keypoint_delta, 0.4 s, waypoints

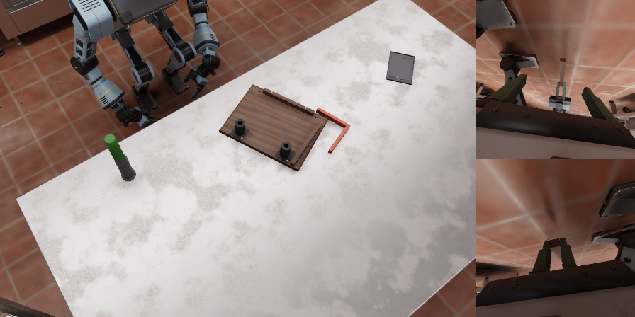R -448 1849 1260, 53 77 35, -55 0 83, 19. L -251 1743 1393, -60 77 -22, 35 0 -94, 110. Base. Camera 1961, 1 88 48, 100 -1 0

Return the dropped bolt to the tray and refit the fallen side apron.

R505499494489500515510500484 L500500500502500496498500504
